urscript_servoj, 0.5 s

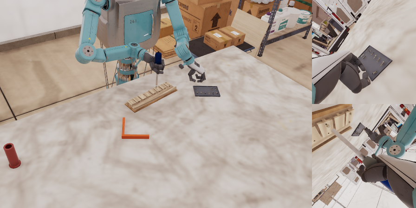R joints 54 37 -93 123 -44 -71 4, 496 -89 176, 94 -33 -5, 33 94 -3, 0, tips 37 63 103, 20 34 73, 6 33 72. L joints 39 7 -41 86 -13 -105 83, 535 155 39, 0 0 -100, -62 -78 0, 0, tips 18 -36 106, 18 -58 108, 6 -43 74. Torso joints 291. Base. Camera 1548 -922 1060, -61 47 -64, 57 82 6
servoj([0.9383, 0.6420, -1.6241, 2.1434, -0.7679, -1.2432, 0.0735]) # right
rq_move(255) # right
set_thumb([0.037, 0.063, 0.103]) # right
set_index([0.020, 0.034, 0.073]) # right
set_middle([0.006, 0.033, 0.072]) # right
servoj([0.6858, 0.1176, -0.7182, 1.5083, -0.2248, -1.8269, 1.4506]) # left
rq_move(255) # left
set_thumb([0.018, -0.036, 0.106]) # left
set_index([0.018, -0.058, 0.108]) # left
set_middle([0.006, -0.043, 0.074]) # left
set_torso([0.291])
set_base([0.000, 0.000, 0.0000])

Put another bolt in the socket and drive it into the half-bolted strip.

servoj([0.9395, 0.6426, -1.6219, 2.1477, -0.7596, -1.2439, 0.0716]) # right
set_thumb([0.035, 0.066, 0.102]) # right
set_index([0.022, 0.046, 0.054]) # right
set_middle([0.005, 0.044, 0.056]) # right
servoj([0.6699, 0.1357, -0.7354, 1.4270, -0.1961, -1.6613, 1.4076]) # left
